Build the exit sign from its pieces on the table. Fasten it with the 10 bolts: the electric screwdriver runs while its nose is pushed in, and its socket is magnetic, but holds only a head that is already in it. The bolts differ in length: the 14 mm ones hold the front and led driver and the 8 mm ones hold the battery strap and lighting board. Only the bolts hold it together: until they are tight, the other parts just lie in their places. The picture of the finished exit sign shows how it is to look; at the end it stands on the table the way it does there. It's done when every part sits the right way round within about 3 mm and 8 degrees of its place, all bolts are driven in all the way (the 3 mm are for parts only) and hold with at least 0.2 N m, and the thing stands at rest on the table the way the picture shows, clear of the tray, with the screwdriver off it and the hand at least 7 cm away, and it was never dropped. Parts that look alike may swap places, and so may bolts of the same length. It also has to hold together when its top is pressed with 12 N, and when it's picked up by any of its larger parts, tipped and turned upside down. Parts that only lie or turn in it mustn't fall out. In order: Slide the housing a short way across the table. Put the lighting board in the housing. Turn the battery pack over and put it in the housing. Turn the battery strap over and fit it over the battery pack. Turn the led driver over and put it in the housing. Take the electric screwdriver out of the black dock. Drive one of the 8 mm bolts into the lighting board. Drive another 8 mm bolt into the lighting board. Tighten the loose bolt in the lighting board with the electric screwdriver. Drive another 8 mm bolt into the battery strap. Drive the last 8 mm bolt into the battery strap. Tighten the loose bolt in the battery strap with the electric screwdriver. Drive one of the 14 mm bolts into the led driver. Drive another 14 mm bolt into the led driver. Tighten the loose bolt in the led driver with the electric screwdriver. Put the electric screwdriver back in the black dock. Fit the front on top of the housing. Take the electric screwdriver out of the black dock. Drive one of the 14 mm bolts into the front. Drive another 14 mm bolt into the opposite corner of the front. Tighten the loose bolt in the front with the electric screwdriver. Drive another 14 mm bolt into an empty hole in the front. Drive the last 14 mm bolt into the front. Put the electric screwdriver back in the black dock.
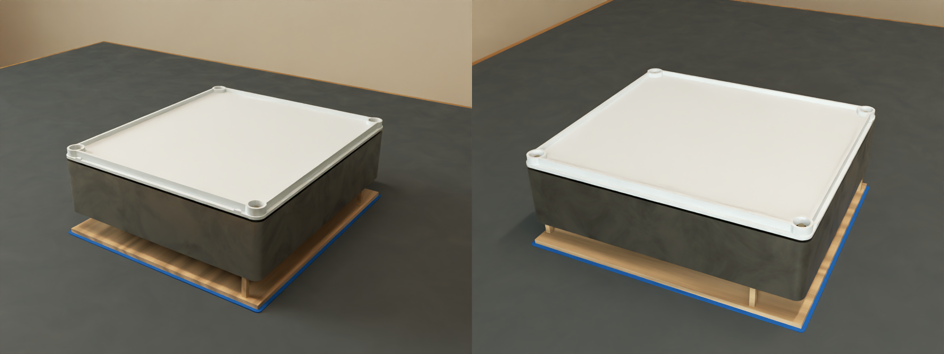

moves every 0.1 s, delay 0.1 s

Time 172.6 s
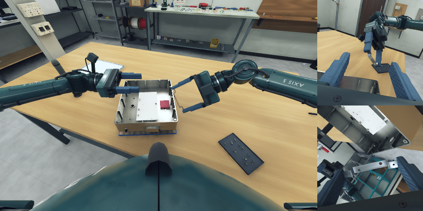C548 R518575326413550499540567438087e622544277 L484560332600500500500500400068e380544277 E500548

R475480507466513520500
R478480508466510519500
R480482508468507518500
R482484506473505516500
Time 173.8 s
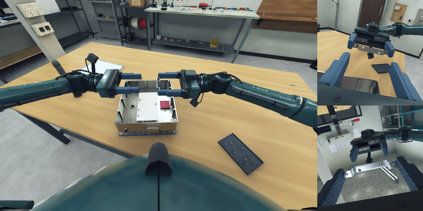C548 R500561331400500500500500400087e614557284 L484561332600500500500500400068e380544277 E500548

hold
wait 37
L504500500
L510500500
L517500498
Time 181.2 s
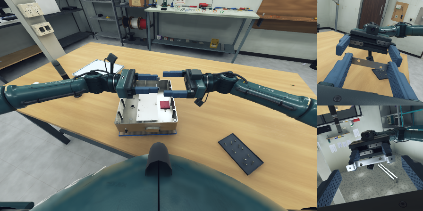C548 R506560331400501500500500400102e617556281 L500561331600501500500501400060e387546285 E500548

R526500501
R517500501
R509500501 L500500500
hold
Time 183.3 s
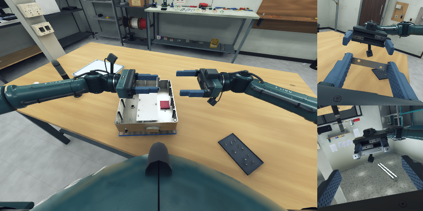C548 R518560332400501500500500400102e621555275 L500561331600501500500501400060e387546285 E500548

R506502497512499494500 L504508504500500510500
R509504496518498491500 L505512507500500516500
R513506495525496488500 L507516510499500522500
R517507493531494486500 L509521512499500527500e525447519
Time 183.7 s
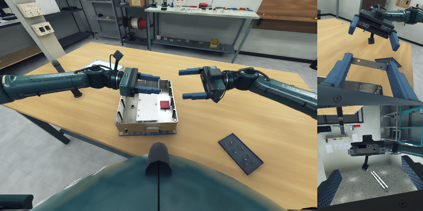C548 R521561330401511499503521402102e623552273 L502564333598518500500501400060e389540288 E500548

R521508492536492484500e509486490 L509523513499500530500
R522509492537490482500 L508523515500499532500
R522508493537487482500 L507522516500499533500
R523510494536485482500 L506524517500499534500
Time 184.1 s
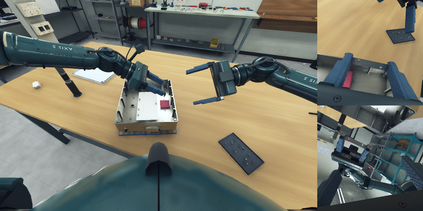C548 R530564327406535499525563427102e627546269 L506573339582558499500499400060e402516296 E500548

R524508495535482482500 L505523518499499534500e569461510
R523507494533480482500 L505521517500499533500e566478509
R523506494532478482500 L504520515500499532500e561493508
R523507493531476482500 L503520513500499532500e556506508
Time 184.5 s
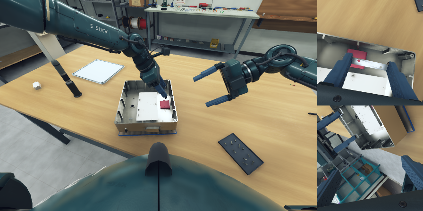C548 R539568325419558499557578475102e628543266 L508583346546589499501499400060e430500301 E500548

R524506493529473482500 L502518511500499528500e548515508
R525506493527471482500 L502514510500499523500e538519507
R524505493525469482500 L501510507500499517500e528518505
R523505493522468482500 L500507505501499512500
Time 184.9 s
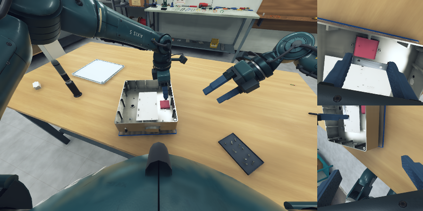C548 R550570322437578499573559533102e629540265 L509590350509600499503499400060e450505304 E500548

R523505494520467482500 L500504503501500507500e511509502
R523505494518465482500 L500501502500500503500
R524506494516464482500
R525506494513463482500
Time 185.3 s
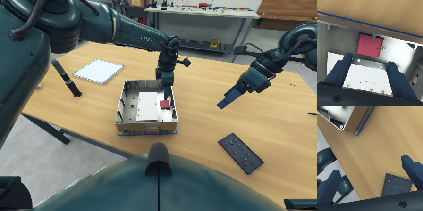C548 R560572320461592498556526579102e629538265 L509591352500600500504500400060e456509305 E500548

R526505494511463483500
R524504495508463483500
R521504496506467485500
R518503497504472487500
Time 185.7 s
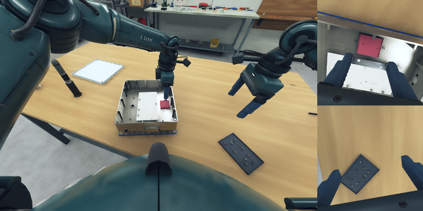C548 R570574317486599498511503599102e629538266 L509591352500600500504500400060e456509305 E500548

R514503497502479490500
R510502497501486493500
R505502498501492496500
hold
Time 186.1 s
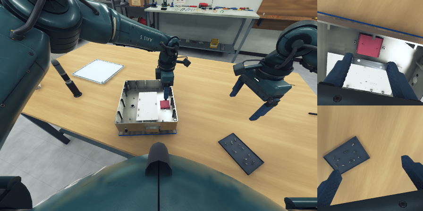C548 R575575316499600499483500599102e629538266 L509591352500600500504500400060e456509305 E500548

hold
hold
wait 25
L500503500
L501508500
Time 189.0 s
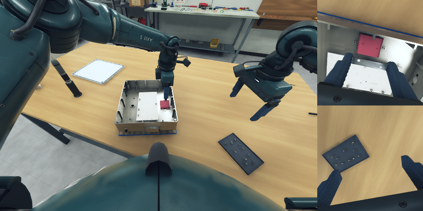C548 R575575316499600500482500598102e629538266 L509591352500600500504500400060e456509305 E500548

L501516501e498513505
L501523501e496521508
L501529500e495526508
L501531500e495529507
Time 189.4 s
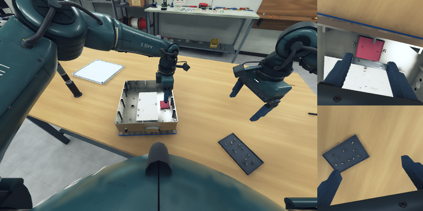C548 R575576316499600500482500598102e629538266 L509597352500600499504499400060e455514307 E500548

L500527500
L500520500
L500513500
L501509499
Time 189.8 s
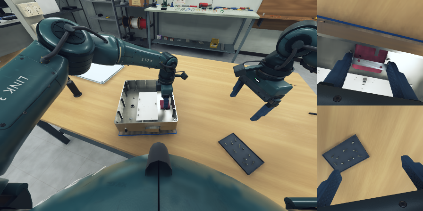C548 R575575316499600500482500598102e629538266 L509608352500600499504499400060e454523309 E500548

L500506499
L500504500
hold
hold
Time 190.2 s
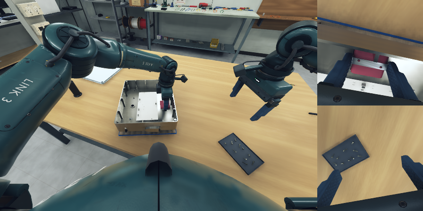C548 R575575316499600500482500598102e629538266 L509610352500600500504500400060e455525310 E500548

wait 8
L499501501
hold
L499501502
hold
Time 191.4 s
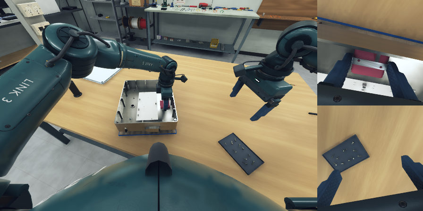C548 R575575316499600500482500598102e629538266 L509610352500600500504500400060e455525310 E500548

hold
L500502500
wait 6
L499502500499500500514
L500501500499500500506
L500499500
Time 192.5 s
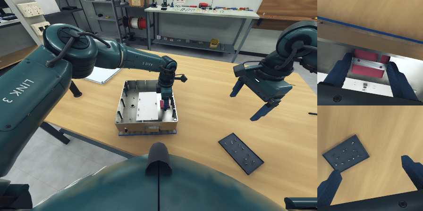C548 R575575316499600500482500598102e629538266 L509611352500600500504500400063e455525310 E500548

hold
hold
L500497500
L500492500
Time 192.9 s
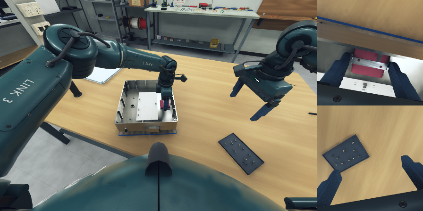C548 R575575316499600500482500598102e629538266 L509610352500600499504499400066e455525310 E500548

L500482500
L499473500
L499461500
L499453499
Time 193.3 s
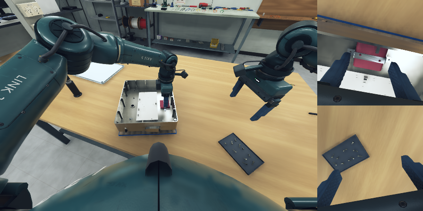C548 R575575316499600500482500598102e629538266 L509604352500600499504499400066e454521309 E500548

L500452499
L500458499
L500470500500500500500
L500480500
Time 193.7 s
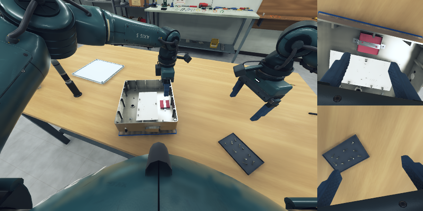C548 R575575316499600500482500598102e629538266 L509585352500600499504499400066e451511307 E500548

L500490500
hold
L500500500
hold
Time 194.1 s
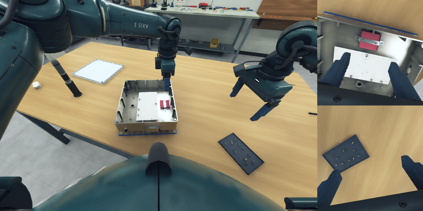C548 R575575316499600500482500598102e629538266 L509579352500600500504500400066e451509306 E500548

hold
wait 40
L496501500500498500500
L490501499500496500500
L481503498500492500500
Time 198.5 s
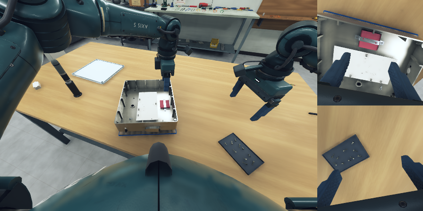C548 R575575316499600500482500598102e629538266 L508579352500600500506500400066e450509306 E500548

L474504496500488500503
L465504495500484500500
L457504494500481500494e465486493
L452504493500479500500
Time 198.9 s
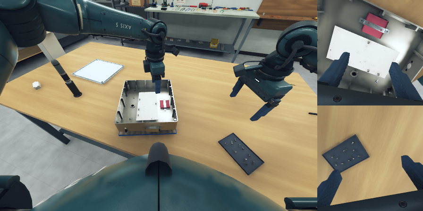C548 R575575316499600500482500598102e629538266 L495581350500600500525500403068e441506305 E500548

L450504491500478500497
L449505491500478500500e455499488
L449505492499478500500e453507488
L449506492499477500500e452513487
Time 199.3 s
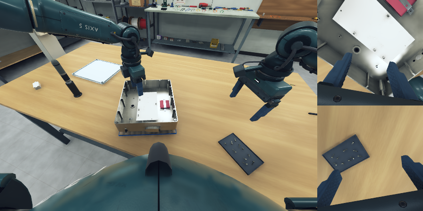C548 R575575316499600500482500598102e629538266 L474583347501600500554500416061e423502300 E500548

L448506492500477500497
L448507492500478501507e456514481
L447507492500478501500e457518479
Re500497500 L446509492499477500500
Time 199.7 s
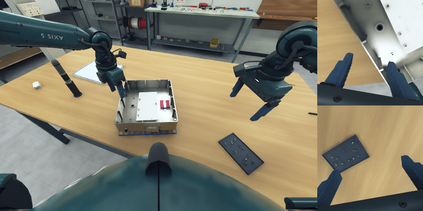C548 R575575316499600500482500598102e629538266 L453585343501600500578500438058e404507294 E500548

L447508492500477500500e462518475
L448506491500478500500
L448506491499478500496
L448506492500478501500e475515472
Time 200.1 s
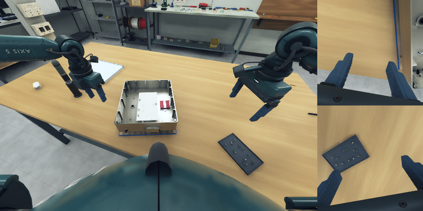C548 R575576316499600500482500598102e629537266 L430589340501600500594499467057e387515283 E500548

L449507492500477501500e475521472
R500499500 L450508491500477500500
L450507491500477500497
L450509490500478501507
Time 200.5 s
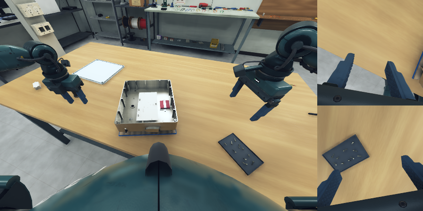C548 R575575316499600500482500598102e629537266 L409592336501600501600499500051e377522271 E500548

L449509492500478501500
L449509493500478500500
L449507493499477500497
L451506492499477500507
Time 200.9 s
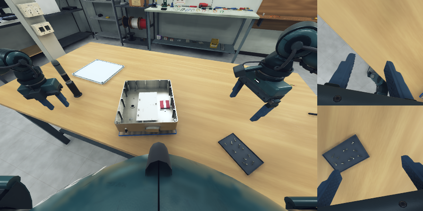C548 R575576316499600500482500598102e629537266 L387596332501600501595499532051e371527261 E500548

L451505493500477501500
L451505493501478501500
L452505493500478501500
L453506493500478500500
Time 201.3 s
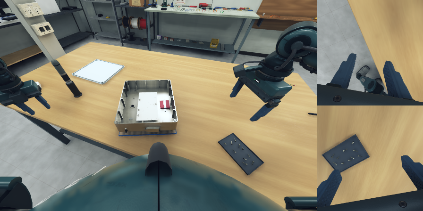C548 R575576316499600500482500598102e629537266 L367598329501600501579499561048e369530255 E500548

L453507494500479500497
L458506493500482500500
L465504493500485501500
L475503494500490501500
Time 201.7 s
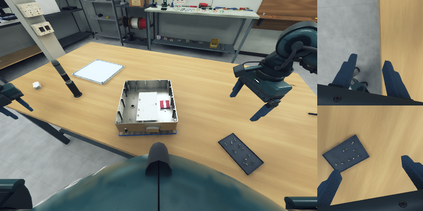C548 R575576316499600500482500598102e629537266 L348600326501600500558499581045e369532255 E500548

L483502497500493501500
L491501499
hold
hold
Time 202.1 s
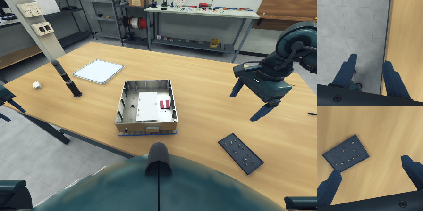C548 R575576316499600500482500598102e629537266 L342601325500600500551500586045e370532256 E500548

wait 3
B500501500
B501504498
B503509495
B504515492
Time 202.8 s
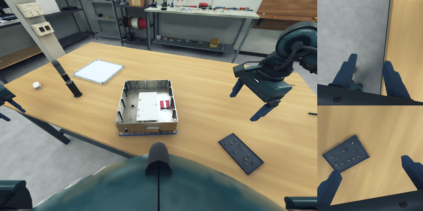C548 R575576316499600500482500598102e629537266 L342601325500600501551500586045e369532256 E500548

L499501501 B506521489
B507526487
B509530485
B509533484
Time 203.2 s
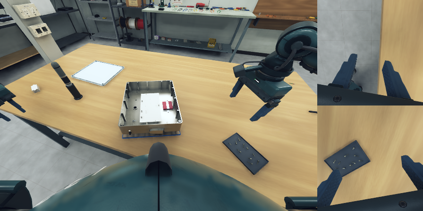C548 R575576316499600500482500598102e629537266 L342601325500600501551500586045e369532257 E500548

B510535482
B510537481
B511537481
B511537482
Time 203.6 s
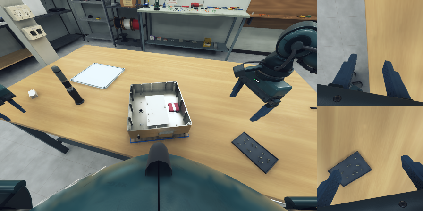C548 R575576316499600500482500598102e629537266 L342601325500600501551500586045e370532257 E500548

B511535482
B510533483
B508530484
B507527486
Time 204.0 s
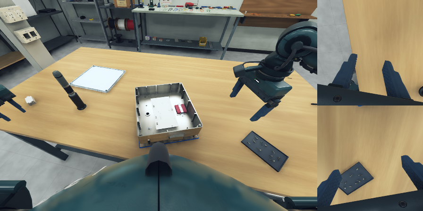C548 R575576316499600500482500598102e629537266 L342601325500600500551500586045e370532257 E500548

B506522489
B505517492
B503511494
B502506497
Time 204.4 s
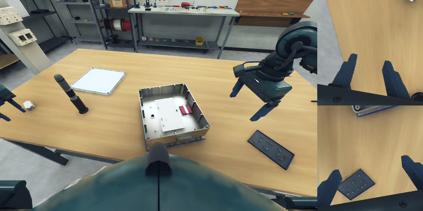C548 R575576316499600500482500598102e629537266 L342601325500600500551500586045e370532257 E500548

B501503498
B500506497
B501511494
B502518491
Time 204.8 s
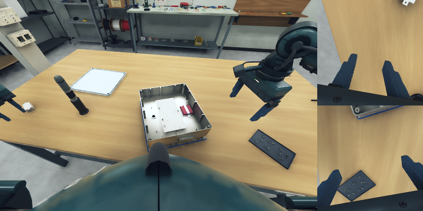C548 R575576316499600500482500598102e629537266 L342601325500600500551500586045e369532257 E500548

B503523488
B503528486
B503532484
R500500500 B504534482
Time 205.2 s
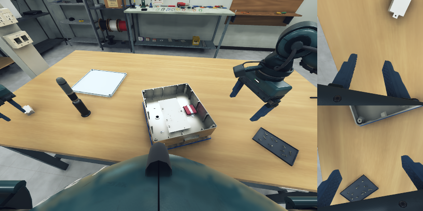C548 R575576316499600500482500598102e629537266 L342601325500600501551500586045e369532257 E500548

B504536481
B505537481
B505537481
B504536481
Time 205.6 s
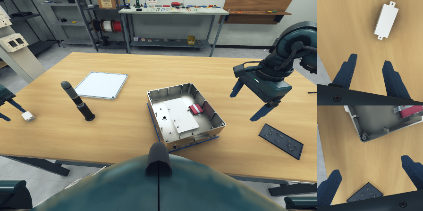C548 R575576316499600500482500598102e629537266 L342601325500600500551500586045e369532257 E500548

B504534482
B504532483
B503528485
B502524488
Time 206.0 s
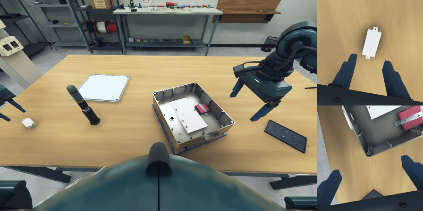C548 R575576316499600500482500598102e629537266 L342601325500600500551500586045e370532257 E500548

B502519490
B502514493
B501508496
hold
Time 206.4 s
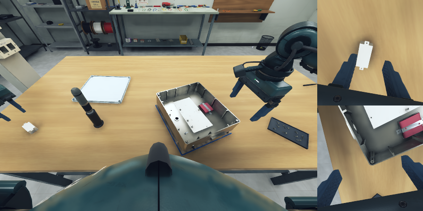C548 R575576316499600500482500598102e629537266 L342601325500600500551500586045e370532257 E500548

hold
hold
L500500500
hold
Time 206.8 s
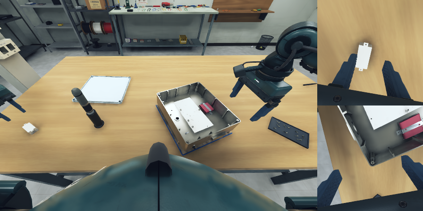C548 R575576316499600500482500598102e629537266 L342601325500600500551500586045e370532257 E500548

hold
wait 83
L501503499
L503507497
L504513494500499500500
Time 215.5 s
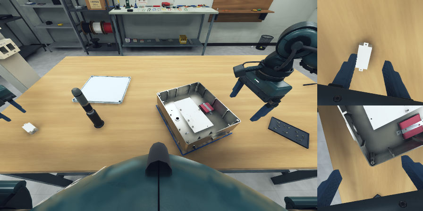C548 R575576316499600500482500598102e629537266 L342602325500600501551500586045e369532256 E500548

L505518492
L506521490
L507520491500499499500
L505515493
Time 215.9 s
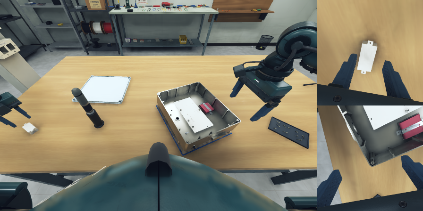C548 R575576316499600500482500598102e629537266 L344609322500600501550500586045e369534254 E500548

L503509495
L502504497
hold
hold
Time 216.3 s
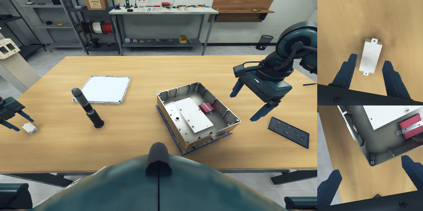C548 R575576316499600500482500598102e629537266 L346613320501600501550499587045e368535252 E500548

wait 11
L500501500
L500504500
L500507500
L501511500
L501512500
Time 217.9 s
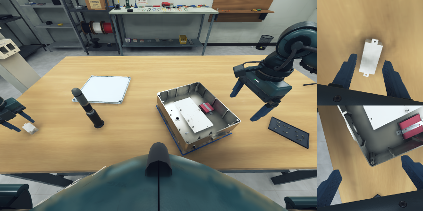C548 R575576316499600500482500598102e629537266 L346614320501600500550499587045e368535252 E500548

L500510499
L500507499
hold
hold
